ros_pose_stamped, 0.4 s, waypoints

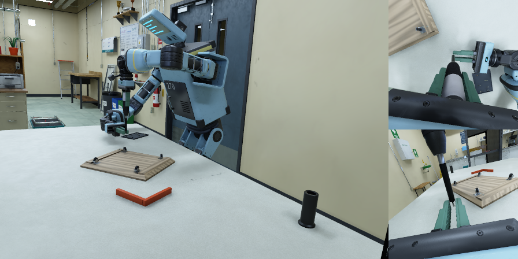R 451 91 79, -18 98 -4, 98 18 0, 12. L 450 100 231, -1 1 -100, 0 -100 -1, 31. Base. Camera 966 1506 419, -55 -81 -20, -83 55 6
right_pose: {position: {x: 0.4511, y: 0.0912, z: 0.0789}, orientation: {x: -0.462, y: -0.553, z: -0.446, w: 0.531}}
right_gripper: {position: 0.0116}
left_pose: {position: {x: 0.4497, y: 0.1000, z: 0.2309}, orientation: {x: -1.000, y: 0.001, z: 0.004, w: 0.003}}
left_gripper: {position: 0.0313}
base: {forward: 0.0000, left: 0.0000, turn_left: 0.000}

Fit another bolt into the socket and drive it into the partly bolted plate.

right_pose: {position: {x: 0.4506, y: 0.0906, z: 0.0779}, orientation: {x: -0.463, y: -0.552, z: -0.446, w: 0.531}}
left_pose: {position: {x: 0.4496, y: 0.1000, z: 0.2384}, orientation: {x: -1.000, y: 0.001, z: 0.005, w: 0.001}}
left_gripper: {position: 0.0003}
base: {forward: -0.0001, left: 0.0000, turn_left: 0.000}
